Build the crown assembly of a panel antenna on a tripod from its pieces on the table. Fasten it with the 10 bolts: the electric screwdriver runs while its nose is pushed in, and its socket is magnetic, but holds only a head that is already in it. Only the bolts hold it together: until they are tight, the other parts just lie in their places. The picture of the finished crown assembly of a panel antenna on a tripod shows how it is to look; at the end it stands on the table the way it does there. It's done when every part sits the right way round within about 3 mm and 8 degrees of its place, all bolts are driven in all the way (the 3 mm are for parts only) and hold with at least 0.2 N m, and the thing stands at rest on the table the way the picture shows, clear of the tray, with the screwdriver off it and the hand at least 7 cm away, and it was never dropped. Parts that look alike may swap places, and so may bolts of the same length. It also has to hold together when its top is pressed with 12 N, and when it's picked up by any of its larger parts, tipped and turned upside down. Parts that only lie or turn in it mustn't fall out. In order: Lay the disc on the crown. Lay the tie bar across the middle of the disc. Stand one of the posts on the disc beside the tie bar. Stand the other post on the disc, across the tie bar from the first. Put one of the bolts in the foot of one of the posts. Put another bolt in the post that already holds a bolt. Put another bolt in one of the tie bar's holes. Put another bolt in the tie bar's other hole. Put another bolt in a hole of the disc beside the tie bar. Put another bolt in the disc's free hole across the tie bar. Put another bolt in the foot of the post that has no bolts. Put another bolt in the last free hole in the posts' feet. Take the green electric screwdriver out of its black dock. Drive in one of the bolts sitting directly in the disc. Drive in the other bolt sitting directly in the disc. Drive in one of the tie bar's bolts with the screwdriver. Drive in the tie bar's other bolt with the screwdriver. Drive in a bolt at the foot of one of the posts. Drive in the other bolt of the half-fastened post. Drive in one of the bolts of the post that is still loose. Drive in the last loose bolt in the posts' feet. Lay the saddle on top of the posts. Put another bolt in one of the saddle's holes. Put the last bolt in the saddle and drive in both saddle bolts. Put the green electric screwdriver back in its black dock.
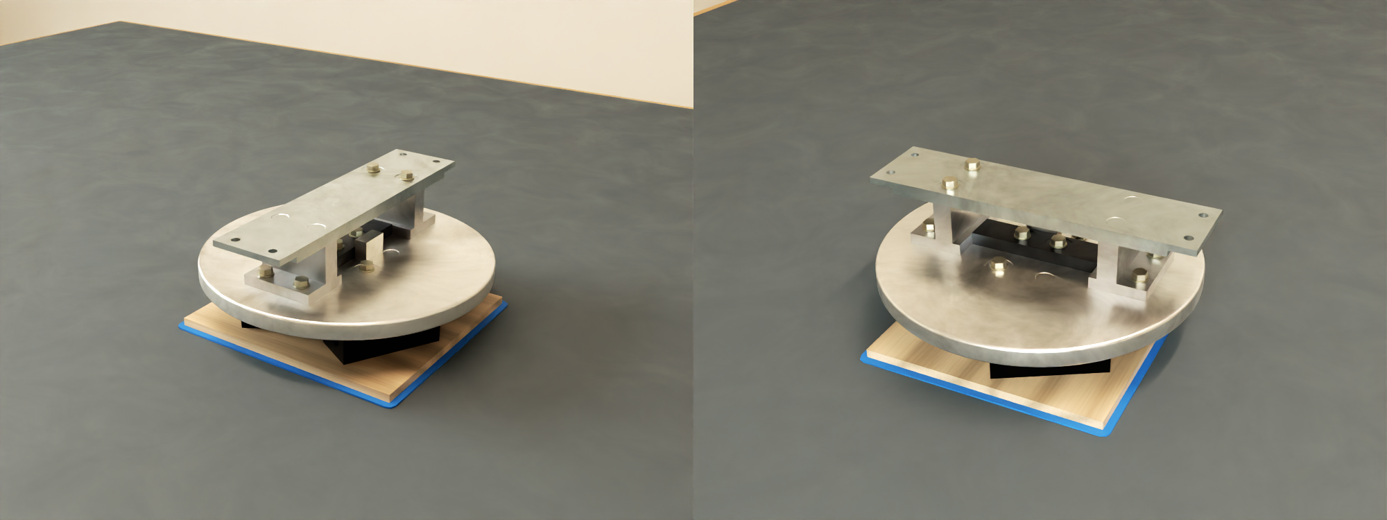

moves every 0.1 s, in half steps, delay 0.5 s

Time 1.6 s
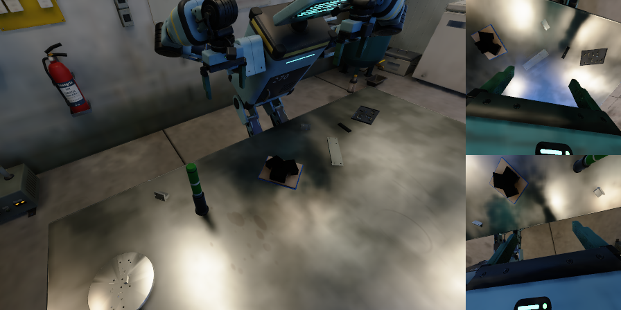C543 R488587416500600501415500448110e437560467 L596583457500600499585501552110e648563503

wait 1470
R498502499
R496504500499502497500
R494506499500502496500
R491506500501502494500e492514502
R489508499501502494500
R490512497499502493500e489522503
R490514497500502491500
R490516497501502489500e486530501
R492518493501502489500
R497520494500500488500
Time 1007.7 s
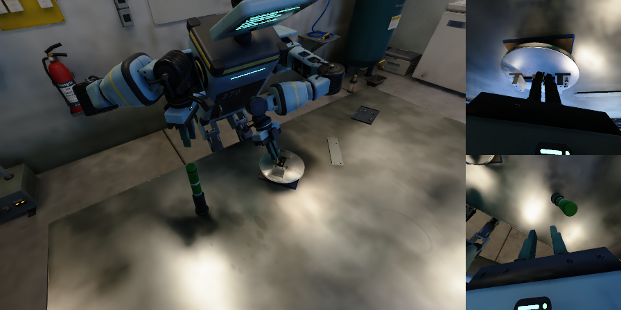C543 R460608381499600500478500402028e391580403 L532658413536587466570500572008e584600458

L498500499
L501500498
hold
hold
hold
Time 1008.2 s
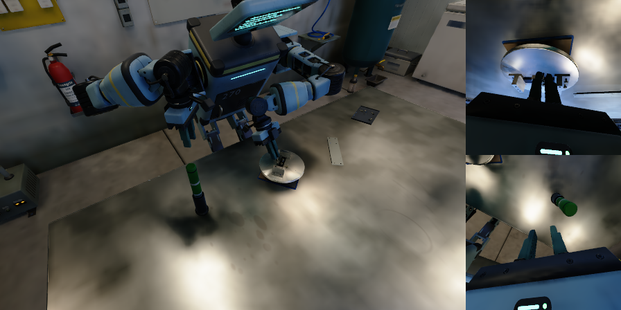C543 R460608381499600500478500402028e391580403 L532658413535587466570500572008e585600458

hold
hold
L500502500
L500504500
L498504499500500500514
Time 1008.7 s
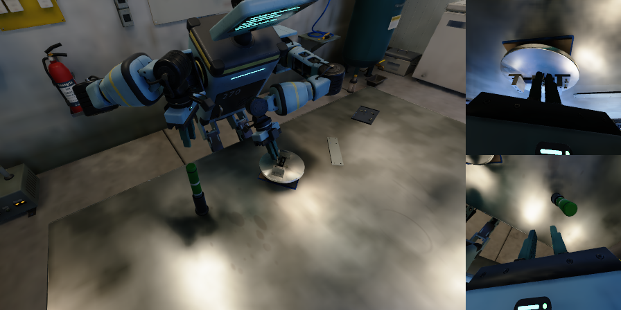C543 R460608381499600500478500402028e391580403 L532658413535587466570500572008e585600458

L498502499500500500504
hold
hold
hold
hold
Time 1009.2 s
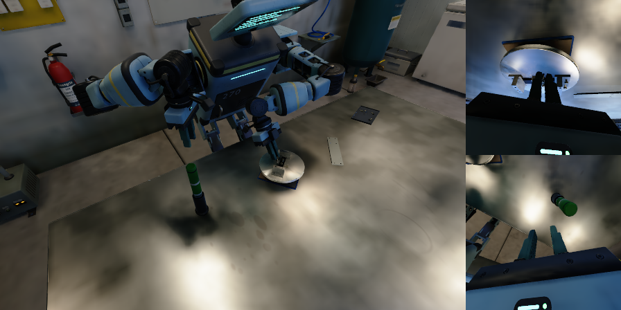C543 R460608381499600500478500402028e391580403 L532659413535587466570500572008e584600458

hold
hold
hold
hold
hold
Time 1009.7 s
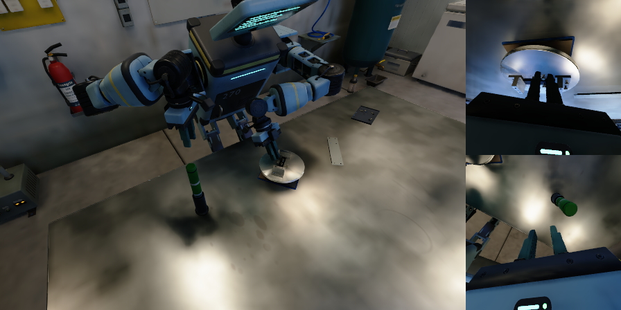C543 R460608381499600500478500402028e391580403 L532659413535587466570500572012e584600458

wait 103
L502494501
L502484501
L505474504499496502500
L510466507499490502500
L522464514495478504500e515464506
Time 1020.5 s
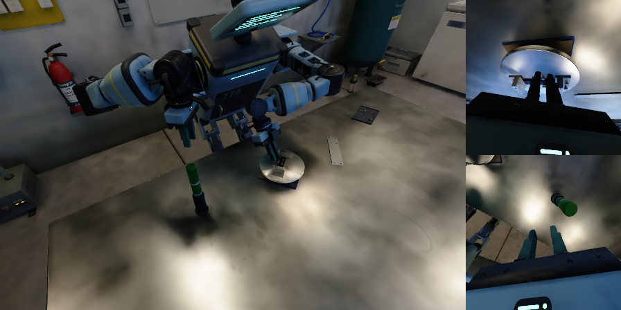C543 R460608381499600500478500402028e391580403 L532659413535587466570500572012e584600458

L536468522491464508500e525442513
L552478531487450511500e536450522
L566486536483438513500e543462529
L574492542481432513500e548472536
Re500500500 L575490543481430513500e549468538
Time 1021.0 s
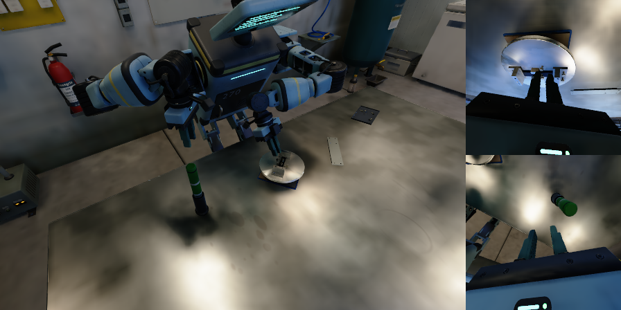C543 R460608381499600500478500402028e391580403 L533653414536587467566502575012e586598458

L576492546480428510500e548470540
L576490546478428509500
L577490544477430508500e546474549
L577498544476430505505e542474548
L576492546475428504500
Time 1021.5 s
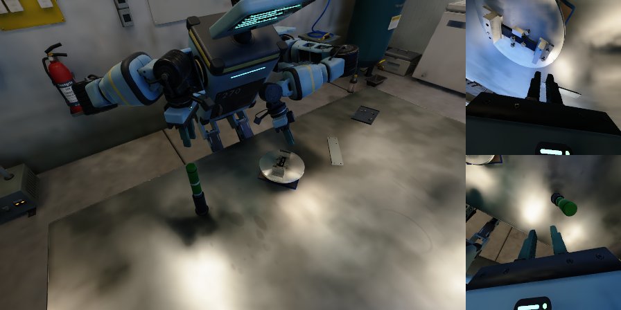C543 R460608381499600500478500402028e391579403 L550648424542587475517520597012e596586465

L573494546475428504497e543494554
L576500546474430501500e535480553
L577500544472430497500
L577502544472430497500e535500558
L577506547471430496500
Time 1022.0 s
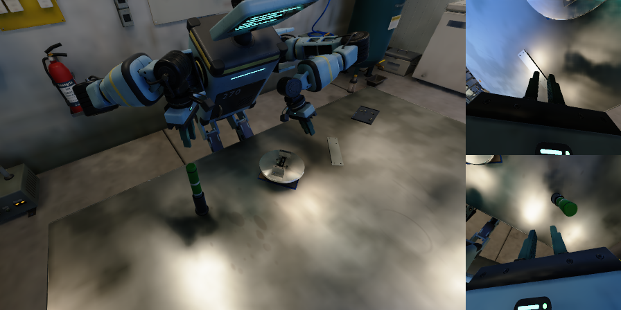C543 R460608381499600500478500402028e391580403 L571646436548586486453539579017e609579478

L576502546470432493500
L575502543469432492500
L574506544470434490500
L576506546468434489500e522512561
L575506543467434488500
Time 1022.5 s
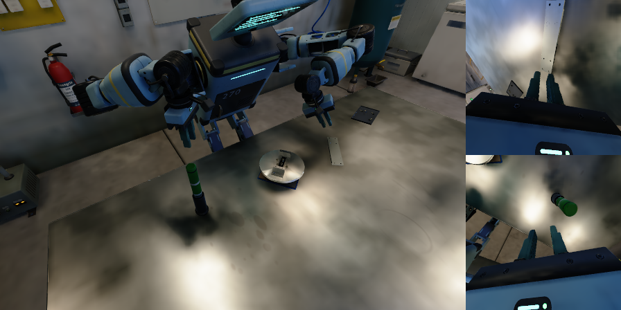C543 R460608381499600500478500402028e391580403 L592646448553585499417552521014e620577493

L574508542466434485500
L572512543467436484500
L572510543466436482500
L573512546464436481500
L574514547465438480500e507516552
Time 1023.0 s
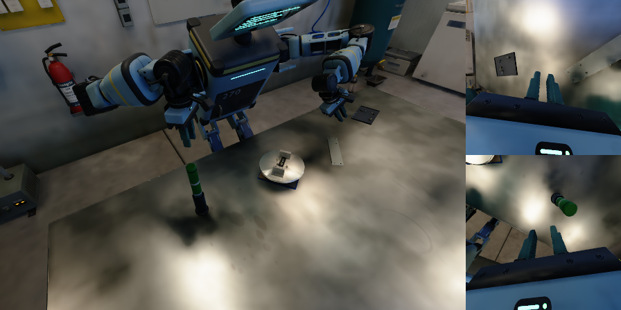C543 R460608381499600500478500402028e391580403 L613647460558581509431555453014e628582511

L576514546465438477500
L576514546463438476500
L577516547462440474500
L574520544465444474500
L564524537468452476500
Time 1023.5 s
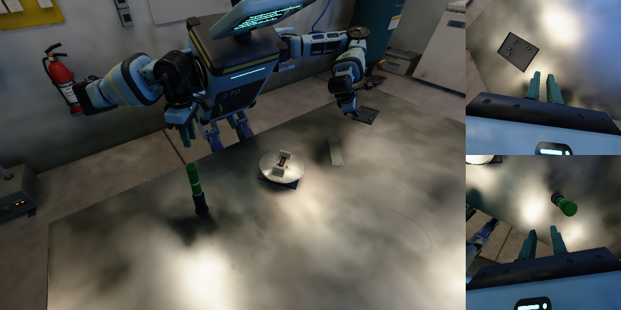C543 R460608381499600500478500402028e391580403 L633650473561577520483538409014e632588527

L549526528474460478500
L533528519482472484500
L522528511489484492500
L511522505495492496500e501500496
L503516502
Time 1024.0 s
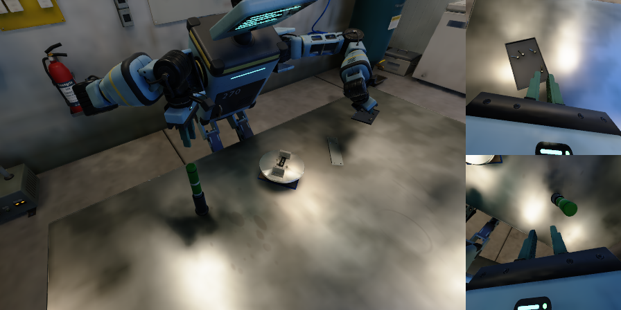C543 R460608381499600500478500402028e391580403 L654655485564571531541502409014e632593540

hold
hold
hold
hold
hold
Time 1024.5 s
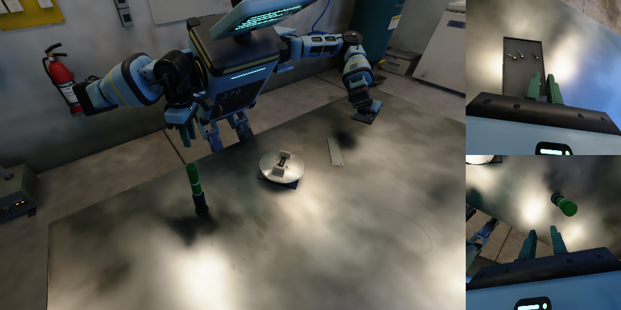C543 R460608381499600500478500402028e391580403 L661662489564568534557486419014e632596542

hold
L500502500
hold
hold
hold
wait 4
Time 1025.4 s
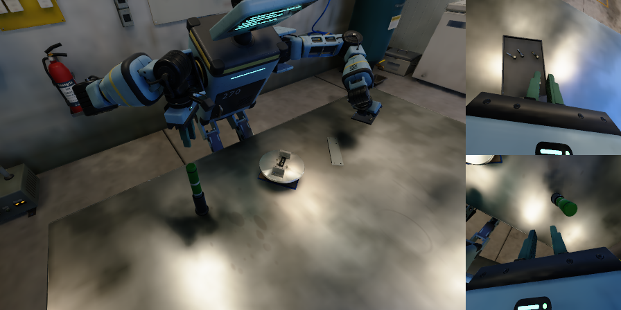C543 R460608381499600500478500402028e391580403 L661662489564569534557487419014e632596541

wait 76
L500508500
L502516501
L502522501
L500524500
L498520499
L500514500
hold
hold
L500500500500500500486
hold
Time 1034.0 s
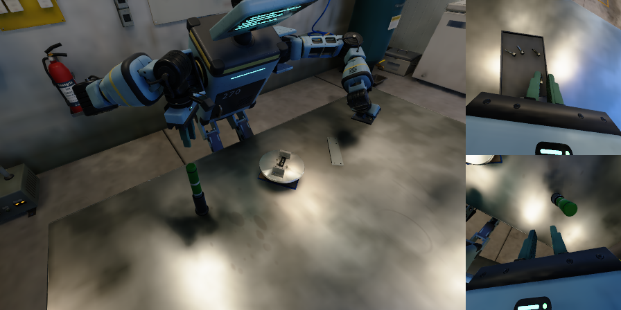C543 R460608381499600500478500402028e391580403 L661667489564568534557487419014e632598540

hold
hold
hold
hold
hold
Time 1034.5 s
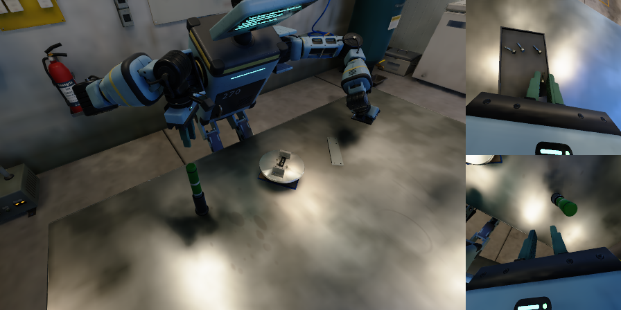C543 R460608381499600500478500402028e391580403 L661669489564568534557487419012e632598540

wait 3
L500498500
L501484498
L500468497
L498460499
L500462500
L502476501
hold
L500500500
hold
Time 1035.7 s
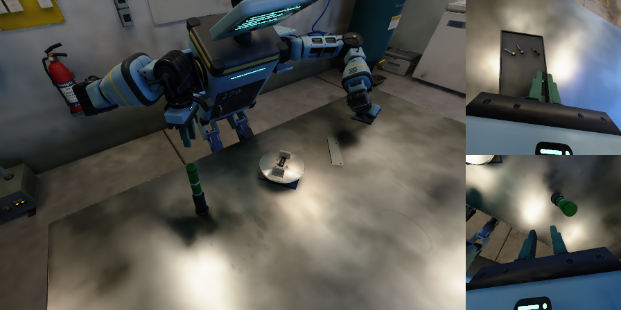C543 R460608381499600500478500402028e391580403 L661665489564568534557487419008e632597540

hold
hold
hold
hold
hold
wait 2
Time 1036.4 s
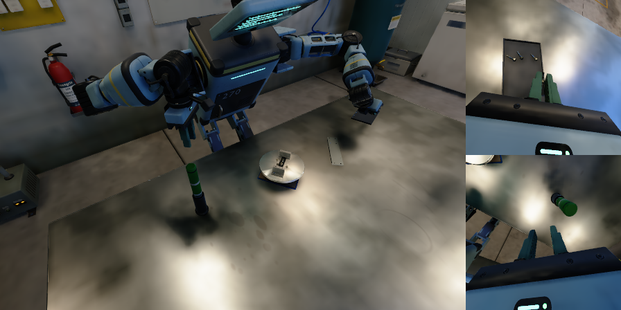C543 R460608381499600500478500402028e391580403 L661660489564568534557487419008e632596542

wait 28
B502496500
B504489500
B507482500
B510475500
B512471500
B513469500
B513470500
B511472501
B509477501
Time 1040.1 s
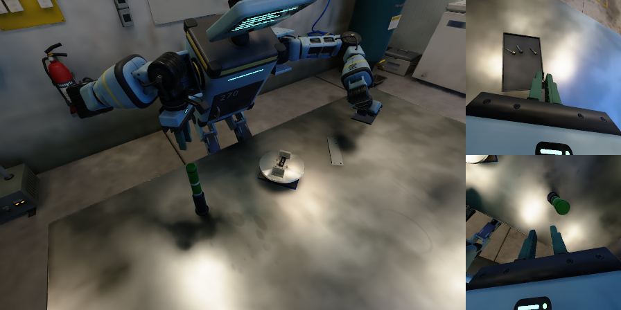C543 R457608376499600500478500402028e388580400 L657660484564568534557487419008e629596539

B506484500
B503492500
hold
hold
hold
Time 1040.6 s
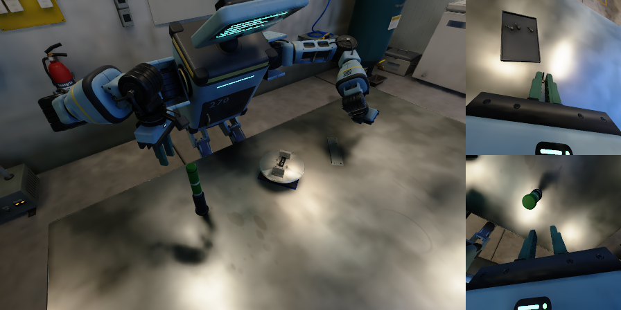C543 R446608362499600500478500402028e378580386 L647660470564568534557487419008e619596525

hold
hold
hold
hold
hold
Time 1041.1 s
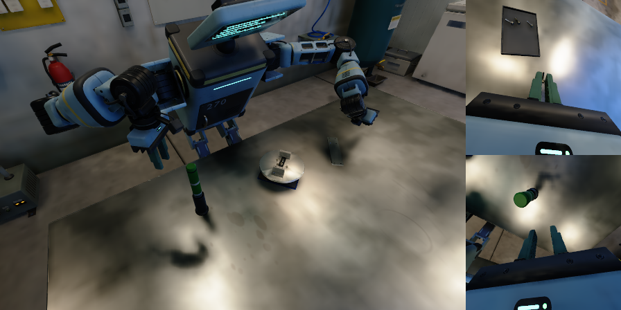C543 R444608360499600500478500402028e375580382 L645660468564568534557487419008e616596521

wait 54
Le501490496
Le502478491
Le501472488
Le499472487
Le498470486
Re500502500 Le499470484
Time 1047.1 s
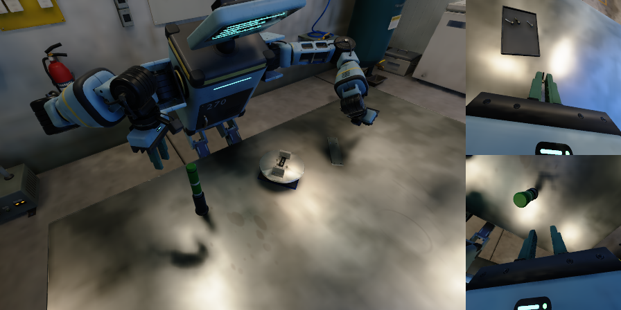C543 R444608359499600500478500402028e375580382 L645660468564568534557487419008e616596521

Le499468482
Re503510500 Le496470485
Le496466482
hold
hold
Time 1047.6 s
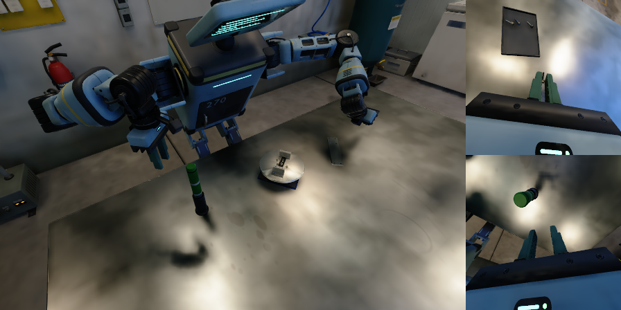C543 R444607359499600500479500402028e375578382 L645659468564568534558486419008e616589518

hold
hold
hold
hold
hold
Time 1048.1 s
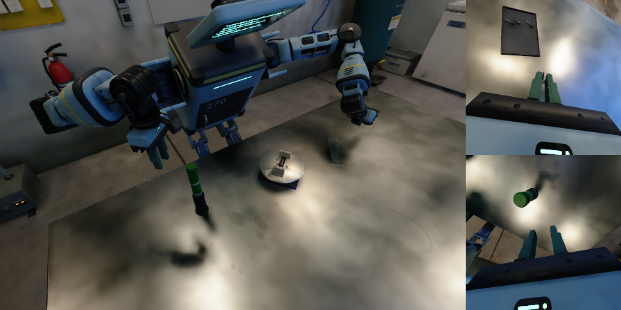C543 R444608359499600500478500402028e375579382 L645660468564568534557486419008e615582514

L494498495503502502500
L484494488508506506500
L467488478514512511500e501506486
L451486469520518517500e503514480
Re500500500 L438480459526524522500e501516466
L428476449531528525500
L419476448535532531500
L417470444532532531500
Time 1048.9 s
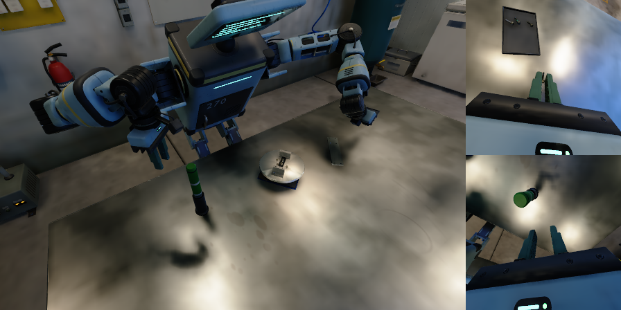C543 R444608359499600500478500402028e375579382 L643659467564569535556490418008e615581512

L418472447532532531500e479470425
L419472448532534531500
L419472448531534533500
L419476448529534534500
L418480447529534534500e466484428
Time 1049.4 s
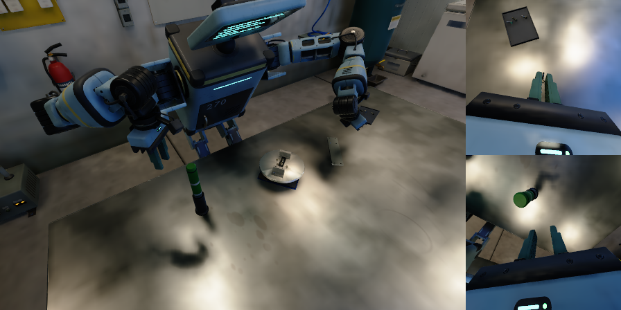C543 R444608359499600500478500402028e375580382 L626654455557572539533522408008e615582501

L416482446528536533500e454472424
L416486445527536535500e452476427
L414488449526536536500e453486433
L415488447523538537500e446484435
L418490447523538537500e443490438
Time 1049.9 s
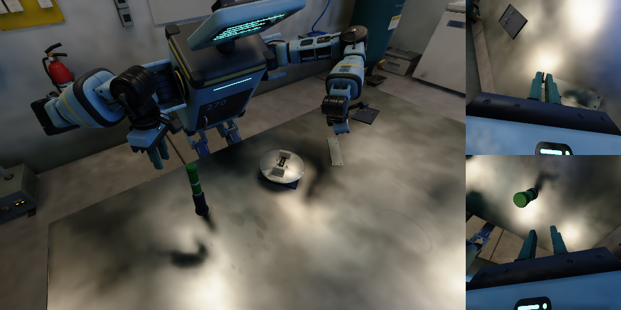C543 R444608359499600500478500402028e375580382 L603646440548576544492553416008e608576481

L419492445523538537500e444500441
L420494443522538538500e438498442
L418500447520538537500
L415496447517538537500
L415500447517540537500
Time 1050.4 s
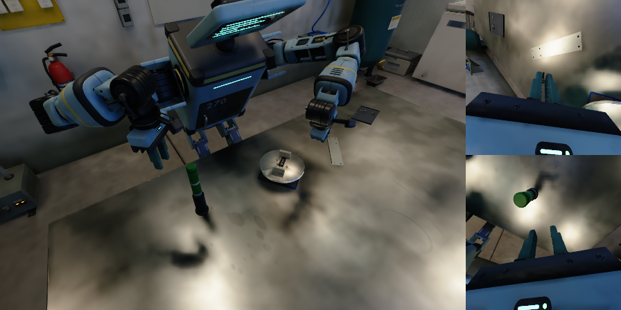C543 R444608359499600500479500402028e375579382 L580642426539579548447562442008e595571461

L416504446516540539500
L414506444516540539500
L418508447514538538500
L427514454511534533500
L441520462507528528500
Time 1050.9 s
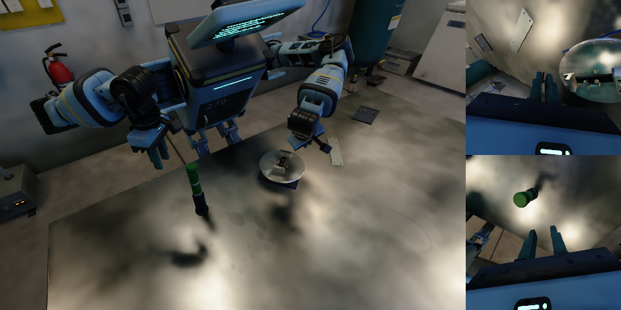C543 R444608359499600500478500402028e375580382 L557641410529580552413544479008e578573446

L462528474506518519500
L478536486503512512500
L490538493
L495536496
L498528499500500500500
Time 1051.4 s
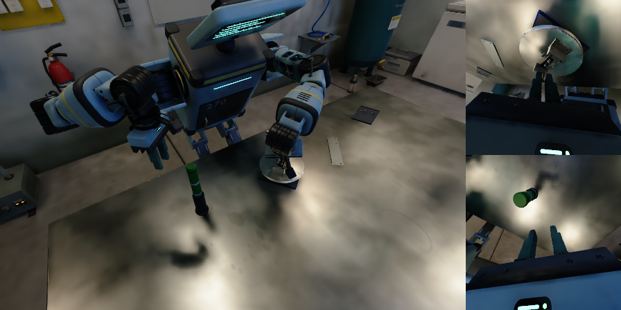C543 R444608359499600500478500402028e375580382 L534643396519581555402511518008e559585434

L500518500
L500508500
hold
hold
hold
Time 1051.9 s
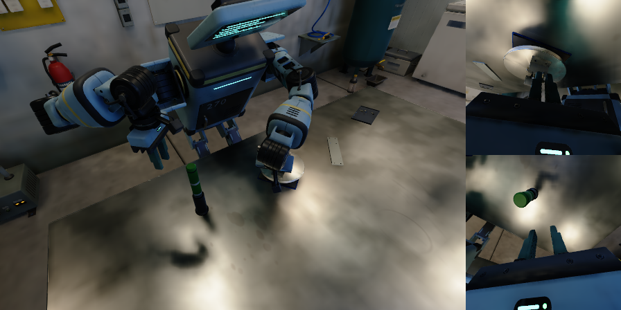C543 R444608359499600500479500402028e375580382 L528652392516581556404501528008e551593431

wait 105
L500502500
L499506502
L497508500500500503500
L498508499
L500508500
L500508500
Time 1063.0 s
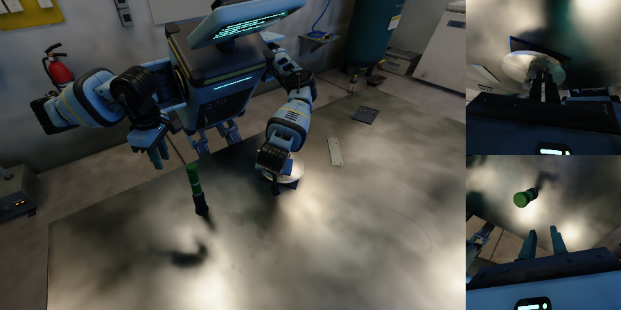C543 R444608359499600500478500402028e375580382 L528654392516581556404500528008e551594431

L502506501
hold
L503504500
L502504501
L500504503
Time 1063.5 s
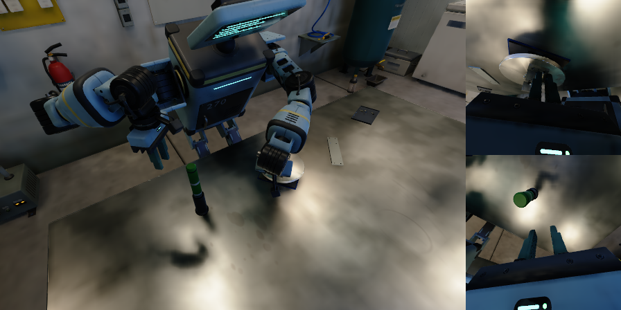C543 R444608359499600500478500402028e375580382 L527656392515581556404499528008e551595431

L498504503
L497504500
L497504498
hold
L500500497
L502500497
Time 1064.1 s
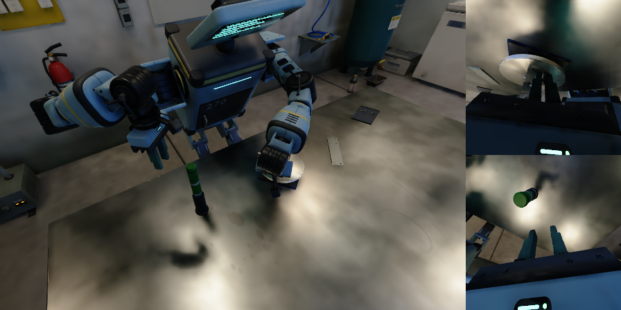C543 R444608359499600500478500402028e375580382 L528656392516581556404499528008e551595431

L501502498
L500502500
hold
hold
hold
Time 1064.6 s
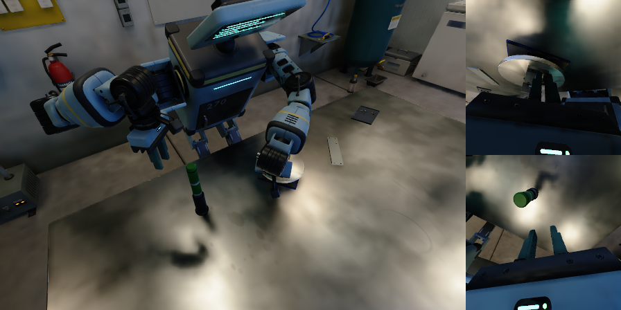C543 R444608359499600500479500402028e375580382 L527657392515581556404499528008e550596431

L500500500
hold
hold
hold
L500502500500500500514
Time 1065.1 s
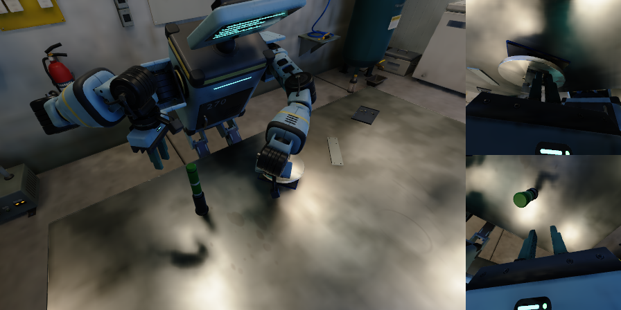C543 R444608359499600500478500402028e375580382 L527657392515581556404499528008e551596431

L500504500500500500505
hold
hold
hold
hold
hold
